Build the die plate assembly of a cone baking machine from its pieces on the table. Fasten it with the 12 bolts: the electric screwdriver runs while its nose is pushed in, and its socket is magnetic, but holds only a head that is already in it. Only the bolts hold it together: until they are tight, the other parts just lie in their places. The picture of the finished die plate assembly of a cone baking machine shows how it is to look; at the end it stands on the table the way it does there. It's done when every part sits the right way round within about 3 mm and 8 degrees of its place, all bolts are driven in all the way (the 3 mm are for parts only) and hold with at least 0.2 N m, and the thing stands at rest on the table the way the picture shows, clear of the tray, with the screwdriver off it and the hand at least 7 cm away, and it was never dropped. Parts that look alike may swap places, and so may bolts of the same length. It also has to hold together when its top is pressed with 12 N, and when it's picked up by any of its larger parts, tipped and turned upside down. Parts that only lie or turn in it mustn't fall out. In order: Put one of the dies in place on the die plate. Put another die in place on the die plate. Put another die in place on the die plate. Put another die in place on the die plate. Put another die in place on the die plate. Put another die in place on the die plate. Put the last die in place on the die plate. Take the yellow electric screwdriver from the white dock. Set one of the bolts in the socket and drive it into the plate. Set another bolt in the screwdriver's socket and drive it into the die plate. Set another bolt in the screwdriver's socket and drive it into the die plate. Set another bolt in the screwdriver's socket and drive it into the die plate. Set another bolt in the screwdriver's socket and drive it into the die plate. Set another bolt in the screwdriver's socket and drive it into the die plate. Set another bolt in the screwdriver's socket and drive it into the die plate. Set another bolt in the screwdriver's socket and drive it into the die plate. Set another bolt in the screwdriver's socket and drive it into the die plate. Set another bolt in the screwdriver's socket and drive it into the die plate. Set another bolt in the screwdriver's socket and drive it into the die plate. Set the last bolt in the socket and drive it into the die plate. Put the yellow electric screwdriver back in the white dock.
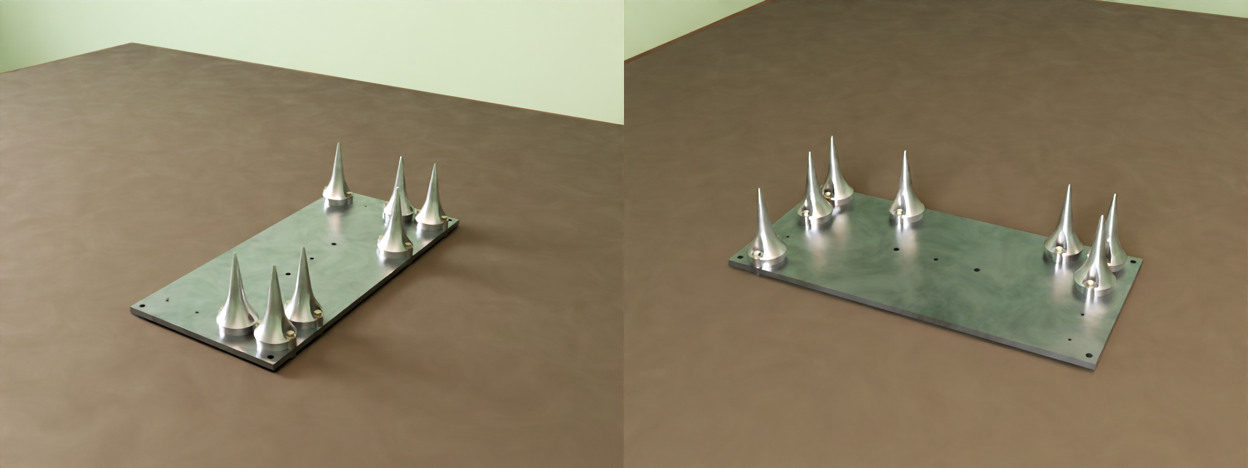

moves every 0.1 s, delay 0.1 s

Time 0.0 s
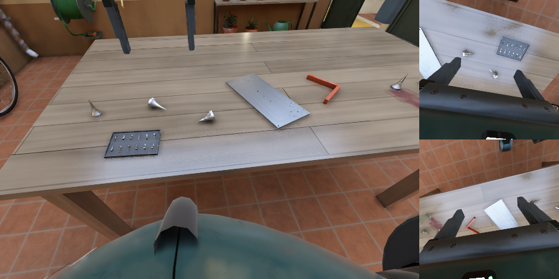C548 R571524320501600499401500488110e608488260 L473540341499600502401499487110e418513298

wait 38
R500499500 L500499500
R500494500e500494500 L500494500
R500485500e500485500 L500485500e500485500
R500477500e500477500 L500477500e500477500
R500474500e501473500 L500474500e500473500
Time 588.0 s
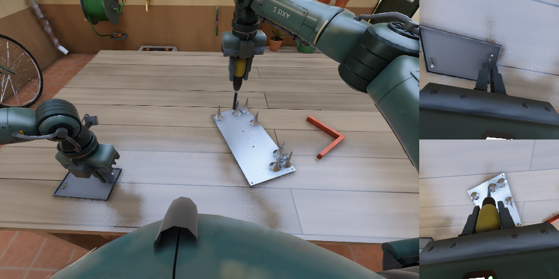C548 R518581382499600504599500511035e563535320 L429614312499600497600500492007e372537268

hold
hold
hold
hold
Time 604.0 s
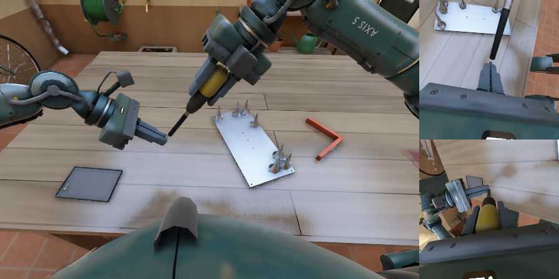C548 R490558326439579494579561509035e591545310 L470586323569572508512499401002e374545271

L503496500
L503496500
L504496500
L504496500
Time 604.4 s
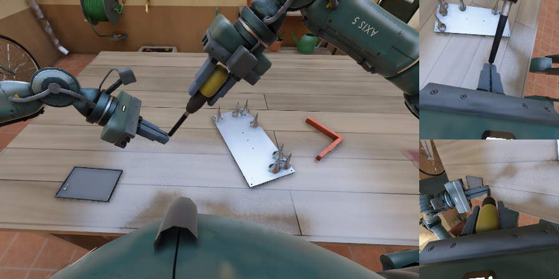C548 R490557326439579494579561509035e591544310 L471585323569572508513499401002e375544272

L504494500
L505493500500500499500
L505493500
L505493501
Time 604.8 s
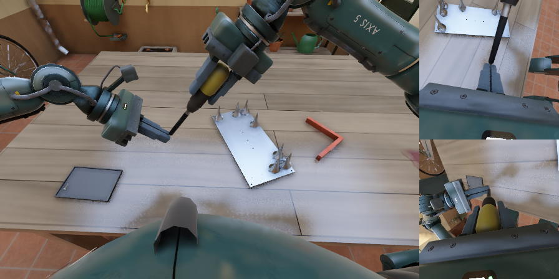C548 R490557326439579494579561509035e591544310 L472584323568573508513499401002e375543272

R498502500500500501500
hold
L502497500
L501498500
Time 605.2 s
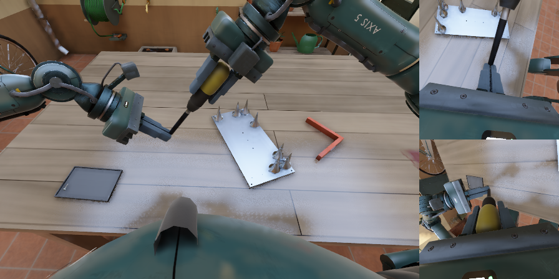C548 R490557326439579494578561509035e591544310 L473583323568573508513499401002e375543273

L501499500
L501500500
L501500500
L500500500
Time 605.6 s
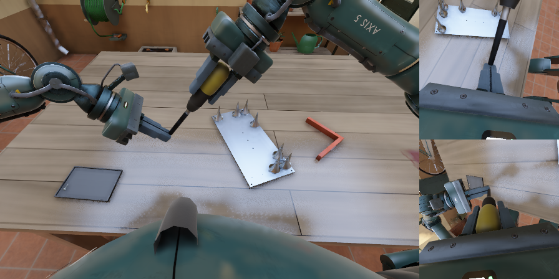C548 R490557326439579494578562509035e591544310 L473583323568573508513499401002e375543273

hold
L500500499
L500500499
L499501500
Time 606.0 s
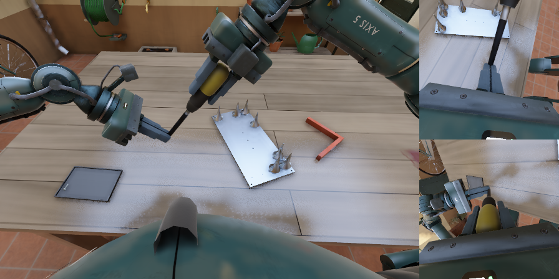C548 R490557326439579494578562509035e591544310 L472584323568572508513499401002e375544272

hold
L500500500
hold
hold
R500500500
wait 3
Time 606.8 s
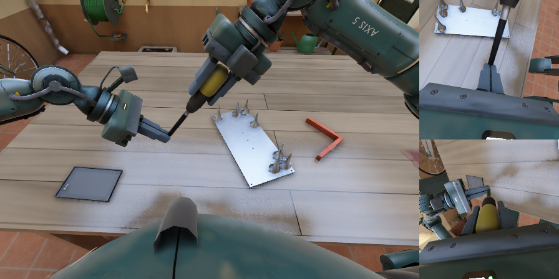C548 R490557326439579494578562509035e591545310 L472584323569572508513499401002e375544272

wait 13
L500500500500500500515
L500500500500500500507
hold
hold
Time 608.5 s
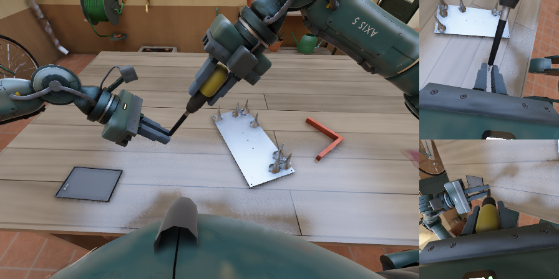C548 R490558326439579494578562509035e591545310 L472584323569572508513499401007e375544272

hold
R503496501 L496501499500501500500
R506494503501500499500 L491503498502502501500
R512492511501500497500 L482506498505506504500
R517493519501500494500 L474509498509510508500
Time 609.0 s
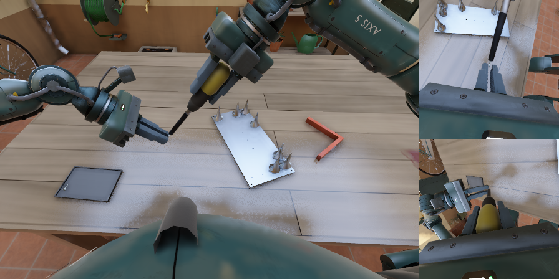C548 R491556326439579494579561509035e592544310 L470584323568572508511500401007e374544271

R521495531501500491500 L466512497512516511500
R523498540502500487500 L461515495515520514500
R525501546503500485500 L459518494516524515500
R527504549503500484500 L458518493516526516500
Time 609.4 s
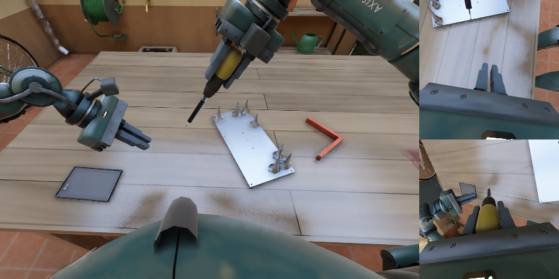C548 R499555338450586495586550510035e589540311 L457589321559581507489517402007e371544265

R528505549503500484500 L457518494515527516500e493495486
R528506549503500484500 L457517494513528516500
R528505551503501484500 L456516493511529516500
R528503552503501484500 L456516492510529516500
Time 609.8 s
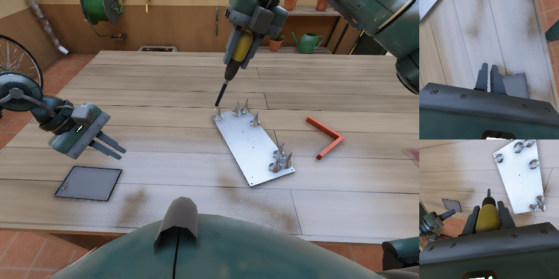C548 R512557361474596498596526512035e578531315 L437596319540592506443530423007e367542257

R526505548503500485500 L456516493509530516500
R524508543503500486500 L457515494508531515500
R519514534503500489500 L457515495506531515500
R513519524502500492500 L457516495504531515500
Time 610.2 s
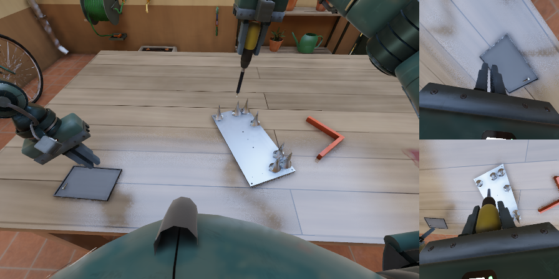C548 R522560378491600501599508512035e566527318 L421602316523597505414523454007e365542253

R506525513502500495500 L460517495502529514500e498498494
R501529506 L464518495501526512500
R500529501 L472517497501521510500
R501524500 L481516497500515507500
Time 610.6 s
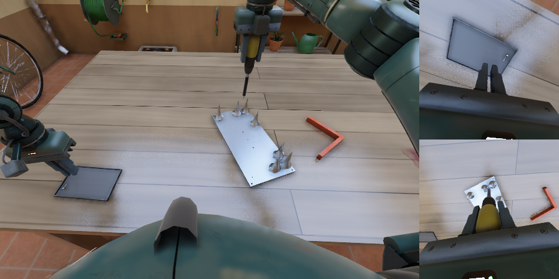C548 R526572385499600503599500512035e562531319 L402610314504600502400504498007e364543249

R501517499 L490512499500508504500
R501511499 L496508500
R501505499
L500501500
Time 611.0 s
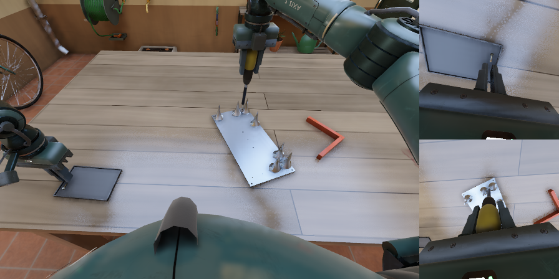C548 R526579385499600503599500512035e565534319 L398615314499600502400499509007e364544249

hold
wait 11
R500500499
R500502499
R501503499
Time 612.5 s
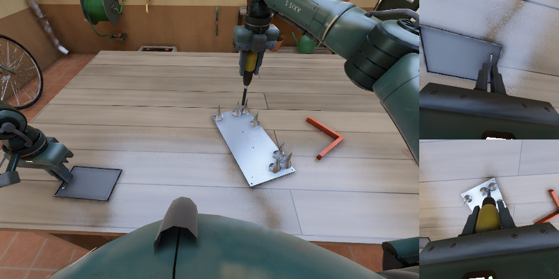C548 R526579385499600503599500512035e565534319 L398615314499600502400499508007e364544250

R501503499
R501502499
R500502500
R500502500
